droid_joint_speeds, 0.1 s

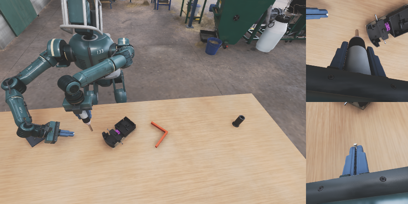R joints 75 42 -86 71 -46 68 -73, 529 -129 66, -12 78 -62, 99 3 -16, 2. L joints 115 -1 -107 49 -60 94 -134, 549 0 256, -1 0 -100, 1 100 0, 37. Torso joints 291. Base. Camera 1007 230 863, -64 15 -75, 16 99 6

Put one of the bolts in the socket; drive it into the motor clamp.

[-0.32, -0.33, 0.35, -0.31, 0.36, -0.01, -0.55, 1.00, 0.01, 0.01, 0.00, 0.01, 0.00, 0.00, 0.01, 1.00, 0.000, 0.000, 0.000, 0.00]
